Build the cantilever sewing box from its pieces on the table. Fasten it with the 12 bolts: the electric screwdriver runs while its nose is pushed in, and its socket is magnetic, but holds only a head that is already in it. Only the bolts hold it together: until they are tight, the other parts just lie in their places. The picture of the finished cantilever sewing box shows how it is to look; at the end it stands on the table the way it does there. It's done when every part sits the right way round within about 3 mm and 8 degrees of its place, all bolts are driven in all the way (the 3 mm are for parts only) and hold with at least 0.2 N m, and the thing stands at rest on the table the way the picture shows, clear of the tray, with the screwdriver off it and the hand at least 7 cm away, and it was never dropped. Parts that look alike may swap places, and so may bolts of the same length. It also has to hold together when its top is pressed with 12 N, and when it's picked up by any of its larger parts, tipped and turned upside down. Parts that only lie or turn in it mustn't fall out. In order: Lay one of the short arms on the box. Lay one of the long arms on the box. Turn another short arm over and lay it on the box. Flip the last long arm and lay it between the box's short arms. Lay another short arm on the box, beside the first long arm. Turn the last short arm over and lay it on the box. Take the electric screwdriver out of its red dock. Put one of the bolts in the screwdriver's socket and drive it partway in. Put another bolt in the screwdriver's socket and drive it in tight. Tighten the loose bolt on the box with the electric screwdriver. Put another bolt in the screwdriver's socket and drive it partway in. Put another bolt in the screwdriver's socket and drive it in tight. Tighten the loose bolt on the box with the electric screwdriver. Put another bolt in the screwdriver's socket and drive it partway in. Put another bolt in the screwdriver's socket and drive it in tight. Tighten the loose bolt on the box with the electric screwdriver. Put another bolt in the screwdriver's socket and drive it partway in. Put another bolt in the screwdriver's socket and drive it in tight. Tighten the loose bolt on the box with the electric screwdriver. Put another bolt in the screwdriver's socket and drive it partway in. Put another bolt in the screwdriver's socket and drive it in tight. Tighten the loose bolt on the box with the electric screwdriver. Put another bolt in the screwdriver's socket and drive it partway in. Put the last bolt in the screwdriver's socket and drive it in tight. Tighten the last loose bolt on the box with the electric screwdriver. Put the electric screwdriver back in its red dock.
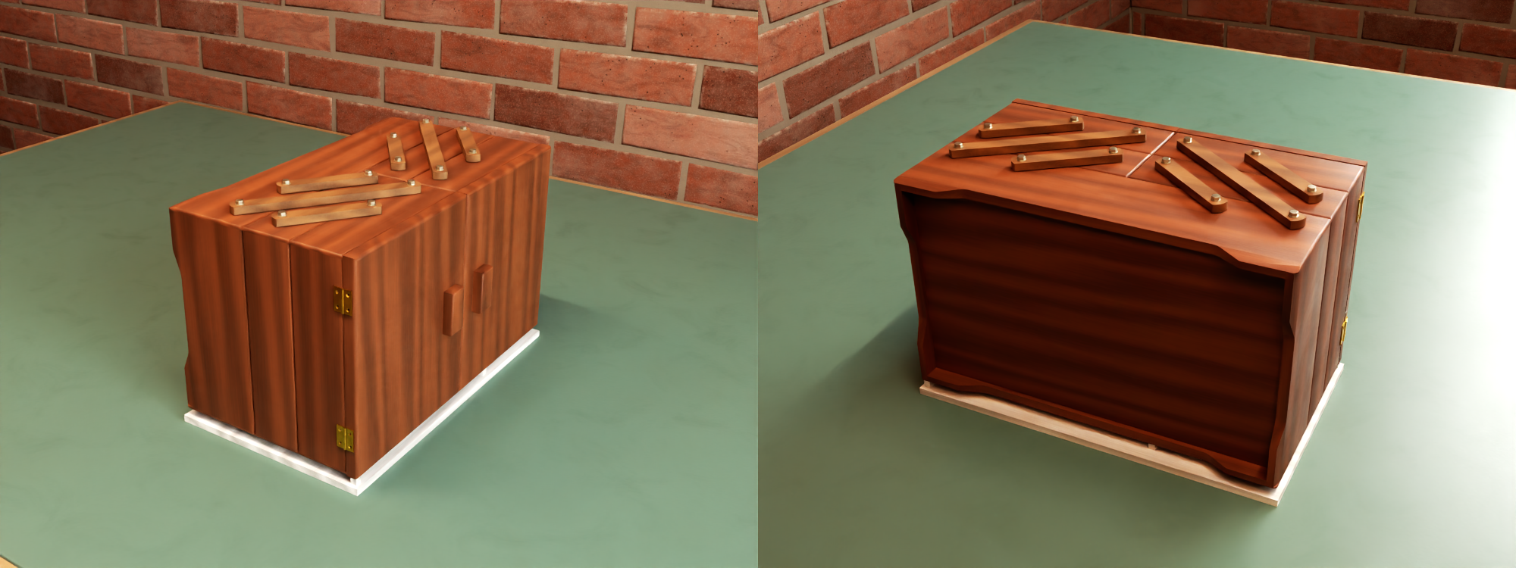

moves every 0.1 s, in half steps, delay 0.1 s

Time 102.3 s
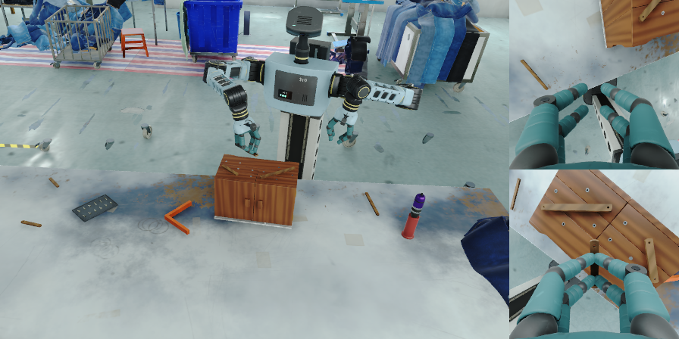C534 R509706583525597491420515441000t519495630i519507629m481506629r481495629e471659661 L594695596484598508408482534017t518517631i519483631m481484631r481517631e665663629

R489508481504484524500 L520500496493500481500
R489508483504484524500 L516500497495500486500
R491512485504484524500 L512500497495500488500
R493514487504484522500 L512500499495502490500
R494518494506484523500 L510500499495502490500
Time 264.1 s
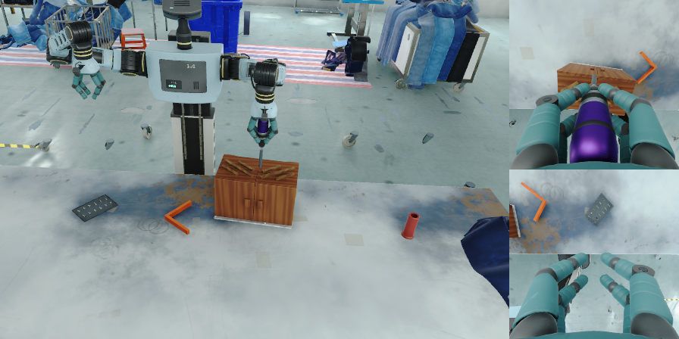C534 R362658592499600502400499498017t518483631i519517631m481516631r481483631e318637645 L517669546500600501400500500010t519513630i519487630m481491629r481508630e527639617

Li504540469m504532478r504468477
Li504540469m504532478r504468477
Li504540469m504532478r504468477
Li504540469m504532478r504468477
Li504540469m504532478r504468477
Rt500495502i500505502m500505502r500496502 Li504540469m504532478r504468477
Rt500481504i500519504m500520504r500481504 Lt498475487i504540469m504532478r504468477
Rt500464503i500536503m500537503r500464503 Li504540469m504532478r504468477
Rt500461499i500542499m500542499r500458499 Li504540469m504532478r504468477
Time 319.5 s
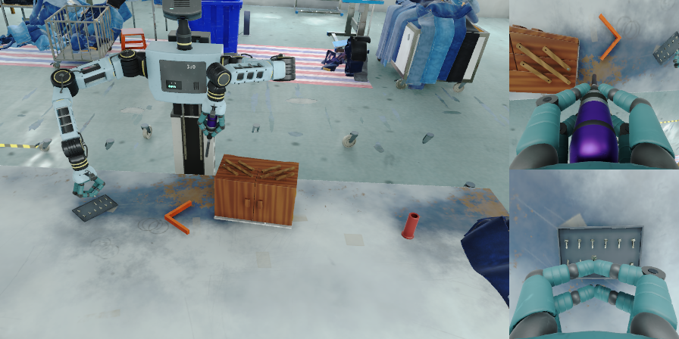C534 R358759571521597488437504422000t519495608i519505608m481506608r481494608e318669641 L467683579481598507402481498010t518513630i519487630m481493630r481507630e536639623

R594482528488480473500 L423536508509498535500i505541465m507526483r507472480e489530481
R594480526488480473500 L433552507509498535500i505541465m507526483r507472480
R592480525486480473500 L444566504509498535500i505541465m507526483r507472481
R592482527486480475500 L452574502509498533500i505541465m507526483r507472481
R590482527484482475500 L460580503510498531500i505541465m507526483r507472480
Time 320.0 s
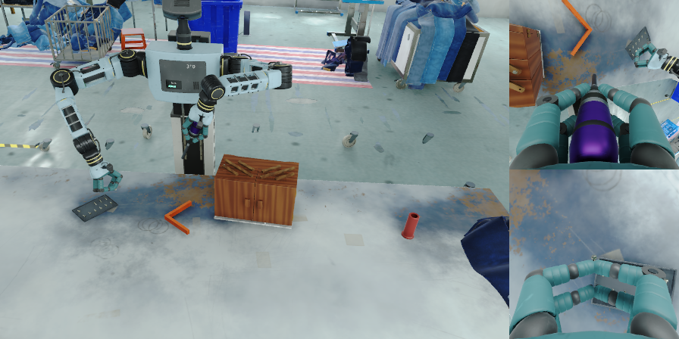C534 R378754575541590484451507413000t519495608i519505608m481506608r481494608e317670642 L451693580459590514409459495010t518513630i519487630m481493630r481507630e534647620

R592482527484482475500e502508498 L464582503508498529500i505541465m507526483r507472480
R592480527482482472500 L467578505506498527500i505541465m507526483r507472481
R592480527482482472500 L467572505504498522500i505541465m507526483r507472481
R590482527482482474500 L467564507505498518500i505541465m507526483r507472481
R588486527482484474500 L467556509503498512500i505541465m507526483r507472481e485530491
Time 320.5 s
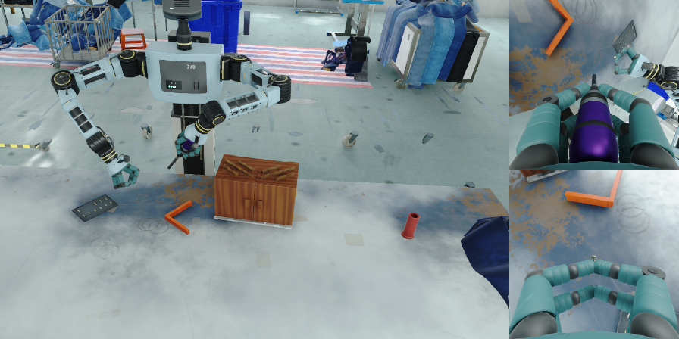C534 R397750581558579480463504407000t519495608i519505608m481506608r481494608e318673642 L443709580442580518418443491010t518513630i519487630m481493630r481506630e534659618

R584492527482484476500 L469548510501500508500i505541465m507526483r507472481
R572502522482488478500 L473540510i505541465m507526483r507472481
R551516516487492485500 L477536508500500502500i505541465m507526483r507472481
R529524510491496489500 L481526509i505541465m507526483r507472481
L487514507i505541465m507526483r507472481
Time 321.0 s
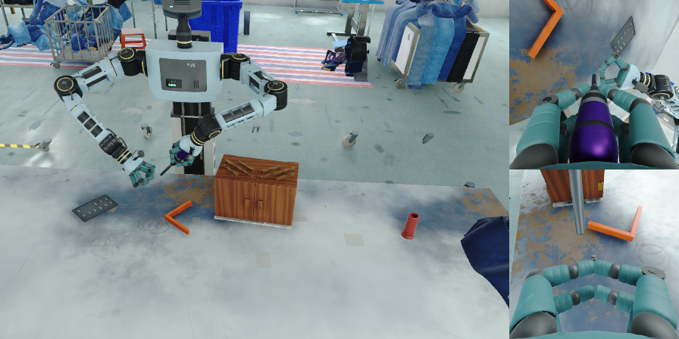C534 R412751585571567478472498404000t519495608i519505608m481506608r481494608e321678640 L437718582439577519421439490010t518513630i519487630m481493630r481506630e530663617

Li505541465m507526483r507472481
Li505541465m507526483r507472481
Li505541465m507526483r507472481
Li505541465m507526483r507472481
Li505541465m507526483r507472481
